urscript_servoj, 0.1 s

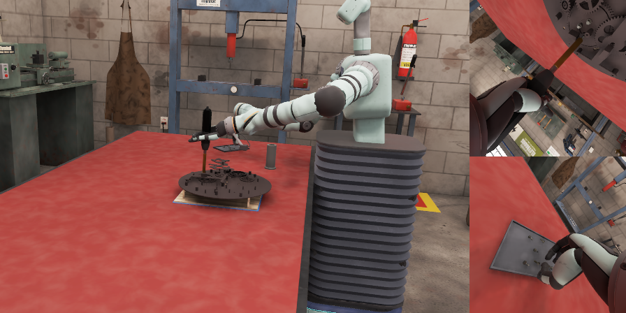R joints 40 1 -9 74 16 -128 127, 552 -206 21, -1 -1 -100, 34 -94 1, 1, tips 15 29 91, 15 50 92, 5 37 62. L joints 36 79 -50 105 -1 -41 14, 589 429 179, 76 63 -16, -59 77 26, 0, tips 14 -58 96, 17 -62 105, 4 -32 101. Torso joints 242. Base. Camera 215 1853 501, 16 -96 -25, -98 -17 5
servoj([0.6984, 0.0261, -0.1652, 1.3000, 0.2847, -2.2361, 2.2219]) # right
rq_move(250) # right
set_thumb([0.015, 0.029, 0.091]) # right
set_index([0.015, 0.050, 0.092]) # right
set_middle([0.005, 0.037, 0.062]) # right
servoj([0.6330, 1.3853, -0.8673, 1.8404, -0.0129, -0.7210, 0.2389]) # left
rq_move(255) # left
set_thumb([0.014, -0.058, 0.096]) # left
set_index([0.017, -0.062, 0.105]) # left
set_middle([0.004, -0.032, 0.101]) # left
set_torso([0.242])
set_base([0.000, 0.000, 0.0000])

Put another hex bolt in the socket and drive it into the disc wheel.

servoj([0.7005, 0.0259, -0.1652, 1.2968, 0.2846, -2.2354, 2.2224]) # right
rq_move(251) # right
servoj([0.6292, 1.3805, -0.8672, 1.8318, -0.0206, -0.7132, 0.2412]) # left
set_thumb([0.018, -0.081, 0.076]) # left
set_index([0.017, -0.054, 0.104]) # left
set_middle([0.005, -0.026, 0.098]) # left
